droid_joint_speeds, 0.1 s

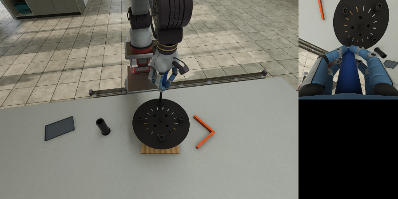R joints -5 28 86 -2 68 63, 871 39 300, -4 -3 -100, 54 -84 0, 3, tips 19 -9 146, 18 11 146, -18 10 146, -18 -9 145. Torso joints 394. Base. Camera 1235 -47 672, -62 6 -78, 13 99 -3

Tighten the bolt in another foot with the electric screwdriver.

[0.00, 0.00, 0.00, 0.00, 0.00, 0.00, 1.00, 0.000, 0.000, 0.000, 0.000, 0.000, 0.000, 0.000, 0.000, 0.000, 0.000, 0.000, 0.000, 0.000, 0.000, 0.000, 0.00]
